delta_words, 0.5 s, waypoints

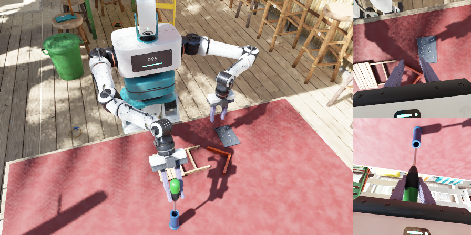R 10 907 474, 20 77 -61, 95 0 32, 35. L 229 1020 983, -1 100 0, 95 1 32, 50. Base. Camera 1186, 1 72 69, 100 -1 0

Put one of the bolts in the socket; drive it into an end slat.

R left 1 up 2 away 11 ccw 1 close 35 L right 8 down 10 away 2 ccw 7 close 10 B500500500
